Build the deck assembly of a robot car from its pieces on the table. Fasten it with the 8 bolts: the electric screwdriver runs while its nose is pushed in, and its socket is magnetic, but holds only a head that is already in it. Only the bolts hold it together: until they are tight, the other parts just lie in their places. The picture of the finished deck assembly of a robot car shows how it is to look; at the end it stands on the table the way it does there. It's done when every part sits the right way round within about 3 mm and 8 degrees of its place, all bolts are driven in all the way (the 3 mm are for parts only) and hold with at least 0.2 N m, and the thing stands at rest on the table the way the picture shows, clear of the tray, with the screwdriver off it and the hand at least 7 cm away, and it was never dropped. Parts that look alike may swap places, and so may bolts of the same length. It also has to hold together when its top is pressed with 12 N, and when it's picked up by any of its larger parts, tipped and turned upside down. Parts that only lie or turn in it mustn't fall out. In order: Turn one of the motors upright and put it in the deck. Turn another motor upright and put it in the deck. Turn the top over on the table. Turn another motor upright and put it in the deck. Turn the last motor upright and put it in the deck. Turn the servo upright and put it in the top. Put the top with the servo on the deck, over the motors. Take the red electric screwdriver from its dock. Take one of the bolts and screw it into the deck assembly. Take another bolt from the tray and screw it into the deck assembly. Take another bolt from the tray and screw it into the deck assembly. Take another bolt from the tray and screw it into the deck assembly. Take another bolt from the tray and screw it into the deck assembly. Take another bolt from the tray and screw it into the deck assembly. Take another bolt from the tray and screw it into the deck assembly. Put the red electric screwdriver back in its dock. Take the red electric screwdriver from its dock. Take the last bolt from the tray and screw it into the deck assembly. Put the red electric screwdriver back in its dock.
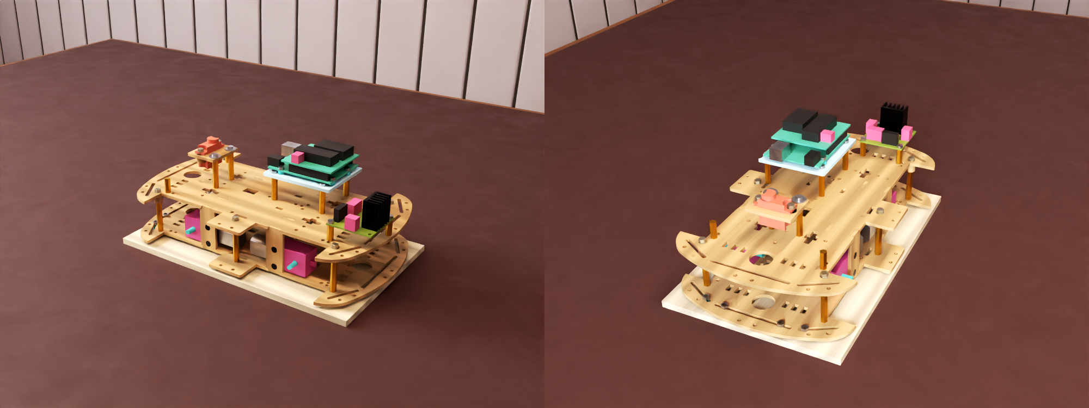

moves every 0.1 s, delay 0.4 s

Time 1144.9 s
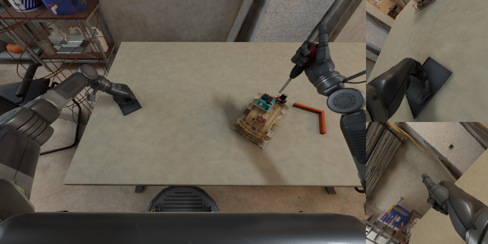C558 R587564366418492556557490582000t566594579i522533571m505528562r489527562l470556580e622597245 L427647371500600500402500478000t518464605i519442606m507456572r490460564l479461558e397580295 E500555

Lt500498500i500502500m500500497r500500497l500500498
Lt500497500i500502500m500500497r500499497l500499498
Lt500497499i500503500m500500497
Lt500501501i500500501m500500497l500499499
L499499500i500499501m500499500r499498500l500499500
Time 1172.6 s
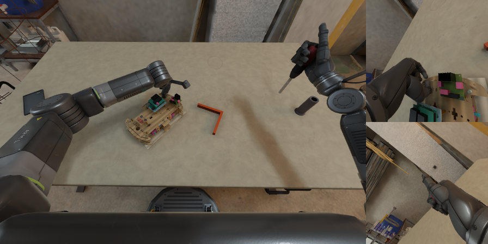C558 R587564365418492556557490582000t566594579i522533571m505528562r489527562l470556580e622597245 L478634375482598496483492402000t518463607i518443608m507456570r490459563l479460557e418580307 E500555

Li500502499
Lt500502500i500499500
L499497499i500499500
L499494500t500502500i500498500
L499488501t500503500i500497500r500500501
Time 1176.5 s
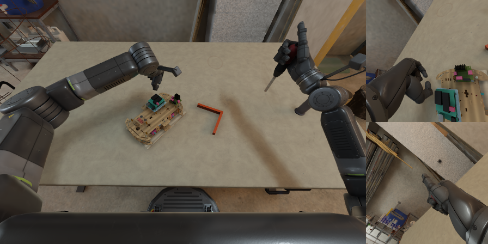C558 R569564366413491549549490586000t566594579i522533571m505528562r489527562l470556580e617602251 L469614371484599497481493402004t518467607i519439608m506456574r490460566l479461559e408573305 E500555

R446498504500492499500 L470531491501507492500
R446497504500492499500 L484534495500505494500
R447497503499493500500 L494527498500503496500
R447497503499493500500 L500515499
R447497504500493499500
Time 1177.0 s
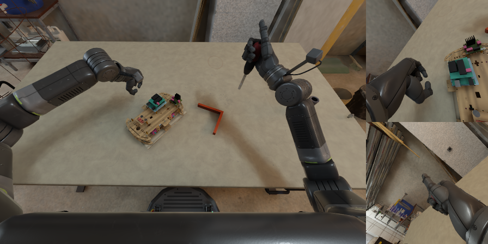C558 R542564368408491537538490592000t566594579i522533571m505528562r489527562l470556580e603612263 L448618364496600499469498405004t518467607i519439608m506456574r490460566l479461559e387572289 E500555

R448497504500492499500
R449498503500493499500
R449499504500493500500
R449498504500493500500
R449498504500493499500e480489522
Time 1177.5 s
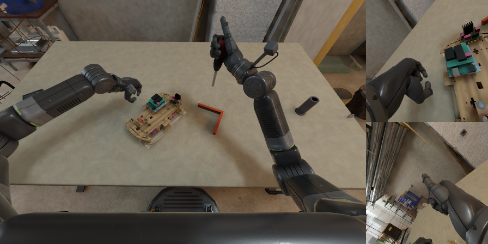C558 R514564370403491525525490596000t566594579i522533571m505528562r489527562l470556580e586615275 L446627363501600499466500406004t518467607i519439608m506456574r490460566l479461559e384576283 E500555

R449499503500493499500
R450499503500493500500e481485523
R450501504500492500500
R454509504500491499500
R462519503500491499500e495479520
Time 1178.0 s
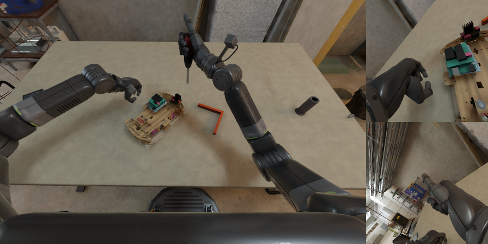C558 R487564372401492512512490599000t566594579i522533571m505528562r489527562l470556580e572613286 L446627363501600499466500406004t518467607i519439608m506456574r490460566l479461559e384576283 E500555

R479525502500493499500
R495526501500496500500e509490508
R503526501500497499500 Le499497501
R502526499
R501522499500498500500
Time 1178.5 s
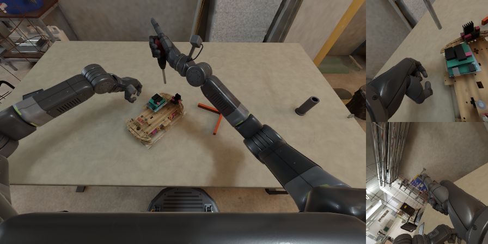C558 R464569373400491496497490599000t566594579i522533571m505528562r489527562l470556580e565604297 L446627363501600499466500406004t518467607i519439608m506456574r490460566l479461559e384576283 E500555

R501519499
R501509499
hold
hold
R502499499
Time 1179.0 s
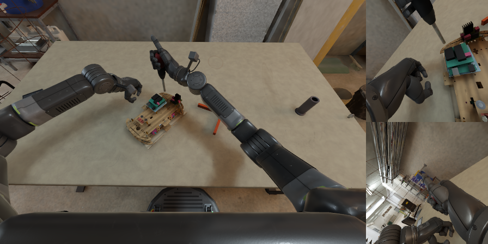C558 R463582373401491492492491599000t566594579i522533571m505528562r489527562l470556580e563606295 L446627363501600499466500406004t518467607i519439608m506456574r490460566l479461559e384575283 E500555

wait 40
R500500500
R499504501
R498507501501500500500
R499506500
hold
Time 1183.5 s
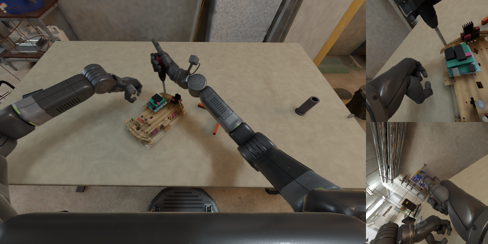C558 R463584373401491492492490599000t566594579i522533571m505528562r489527562l470556580e561608293 L446627363501600499466500406004t518467607i519439608m506456574r490460566l479461559e384575283 E500555

hold
hold
hold
hold
R501500499
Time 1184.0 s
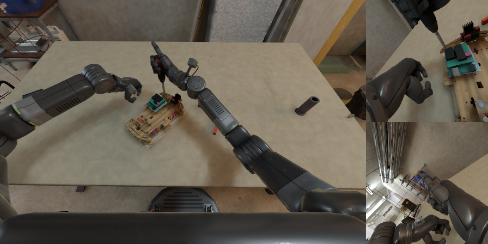C558 R463587373401491491492490599000t566594579i522533571m505528562r489527562l470556580e557610291 L446627363501600499466500406004t518467607i519439608m506456574r490460566l479461559e384575283 E500555

R501502499
R501505499
R501507499
R501507499
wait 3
R501502499
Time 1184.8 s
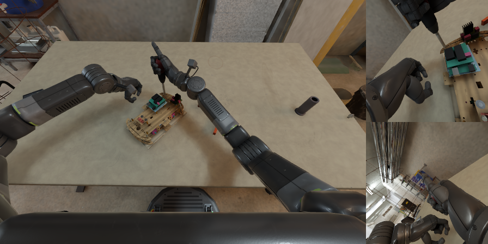C558 R463588374401491491492489599000t566594579i522533571m505528562r489527562l470556580e556610291 L446627364501600499466500406004t518467607i519439608m506456574r490460566l479461559e384575283 E500555

hold
R501503499
hold
hold
hold
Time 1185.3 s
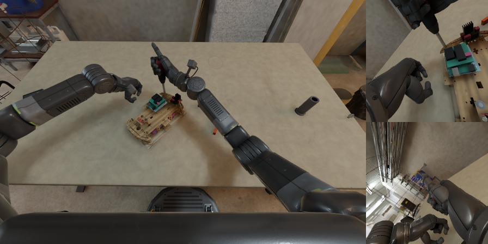C558 R462588374401492491492489599000t566594579i522533571m505528562r489527562l470556580e556610291 L446627364501600499466500406004t518467607i519439608m506456574r490460566l479461559e384575284 E500555

hold
hold
hold
Re477510486
hold
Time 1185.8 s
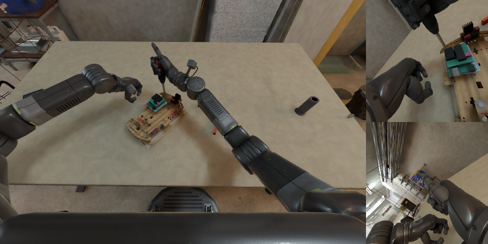C558 R462588374401492491492489599000t566594579i522533571m505528562r489527562l470556580e556610291 L446627364501600499466500406004t518467607i519439608m506456574r490460566l479461559e384575284 E500555

R501500498
R501494499e505498503
R502487499e512494509
R502480498e514491511
R501482498
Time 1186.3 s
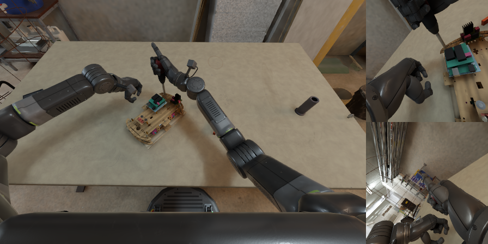C558 R462588374401492491492489599000t566594579i522533571m505528562r489527562l470556580e551612288 L446627364501600499466500406004t518467607i519439608m506456574r490460566l479461559e384575283 E500555

hold
hold
R501498499
hold
hold
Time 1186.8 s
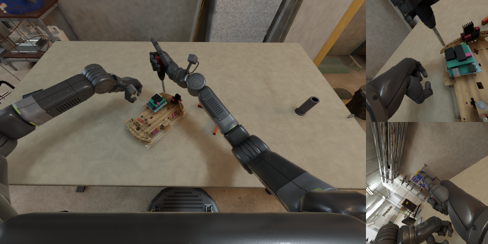C558 R462583374401491492492490599000t566595579i522533571m505528562r489527562l470556580e556610291 L446627363501600499466500406004t518467607i519439608m506456574r490460566l479461559e384575283 E500555

hold
hold
hold
hold
hold
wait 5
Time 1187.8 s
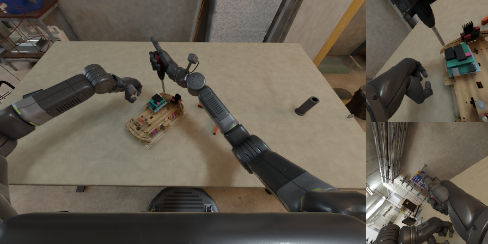C558 R462583374401491491492490599000t566595579i522533571m505528562r489527562l470556580e556610291 L446627363501600499466500406004t518467607i519439608m506456574r490460566l479461559e384575283 E500555

hold
hold
hold
hold
hold
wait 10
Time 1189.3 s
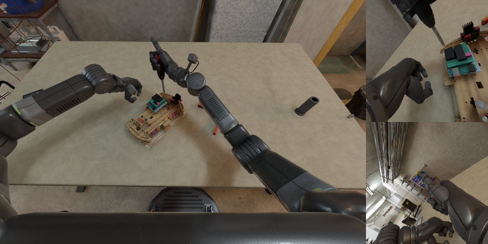C558 R462583374401491491492490599000t566595579i522533571m505528562r489527562l470556580e556610291 L446627363501600499466500406004t518467607i519439608m506456574r490460566l479461559e384575283 E500555

hold
hold
hold
hold
hold
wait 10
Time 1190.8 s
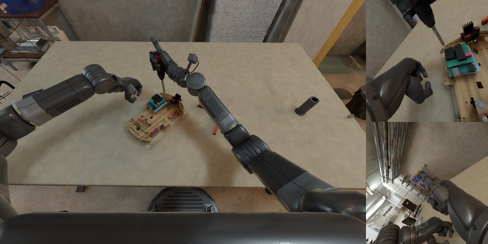C558 R462583374401491491492490599000t566595579i522533571m505528562r489527562l469556580e556610291 L446627363501600499466500406004t518467607i519439608m506456574r490460566l479461559e384575283 E500555

R501496499 L500498498500502500500
R500486497 L493495490500509500500
R499474495e514487514 L486491480500516500500
R496463488 L479487471501524500500
R494460479500499499500 L476485466500529500500
R489464468 L475485465500531500500i499500500
R486473460 L476486466500530500500
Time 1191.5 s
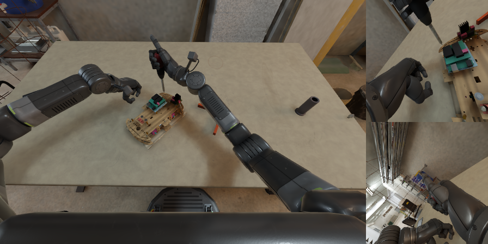C558 R462579373401491492492490599000t566595579i522533571m505528562r489527562l470556580e557609292 L444627361500600499458499409004t518467607i519439608m506456574r490460566l479461559e383574282 E500555

R484484456 L479489471500525500500
R485491455e476523472 L484491478499519499500
R485496454e485518476 L492495488499511499500
R485498454e493513481 L497498495
R484499454e496510484
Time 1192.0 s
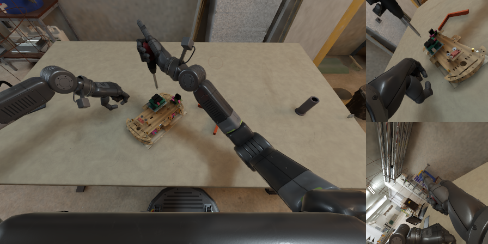C558 R457563359401491491491490599000t566595579i522533571m505528562r489527562l470556580e558609293 L431620345500600500420500439004t518467607i518439608m506456574r490460566l479461559e372566268 E500555

R484501454e497510485
R487512464e502510484
R492524477500500500500e505511482
R497527488
R500522495
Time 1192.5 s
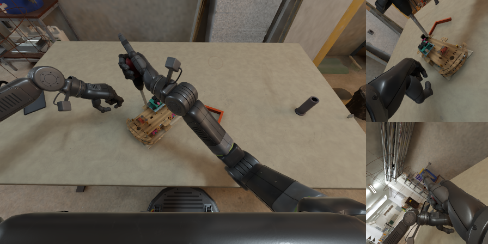C558 R449563336401491491492490599000t566595579i522533571m505528562r489527562l470556580e551618281 L428619341501600500413500450004t518467607i518439608m506456574r490460566l479461559e370564264 E500555

R501511499
hold
hold
hold
hold
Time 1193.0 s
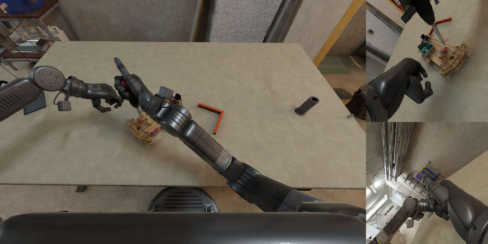C558 R446573328401491491492490599000t566595579i522533571m505528562r489527562l470556580e552622273 L428619341501600500413500450004t518467607i518439608m506456574r490460566l479461559e370564264 E500555

hold
hold
hold
hold
hold
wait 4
